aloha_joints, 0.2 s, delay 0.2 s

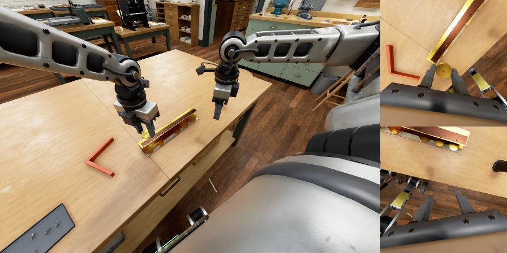R joints 122 75 -123 121 -84 84 3, 358 -324 157, 1 0 -100, 64 -77 0, 56. L joints 124 -12 -134 82 -39 55 10, 419 -61 137, 0 1 -100, -79 -61 0, 38. Torso joints 359. Base. Head -32 48. Camera 107 -42 470, 57 -36 -74, -53 -85 0
[2.163, -0.208, -2.343, 1.435, -0.683, 0.952, 0.176, 0.34, 2.124, 1.315, -2.139, 2.112, -1.473, 1.472, 0.054, 0.51, 0.359, 0.000, 0.000, 0.000, -0.560, 0.838]

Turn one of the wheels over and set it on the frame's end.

[2.199, -0.129, -2.385, 1.529, -0.691, 0.909, 0.226, 0.25, 2.068, 1.161, -2.110, 2.043, -1.434, 1.410, 0.041, 0.51, 0.359, 0.000, 0.000, -0.012, -0.559, 0.838]
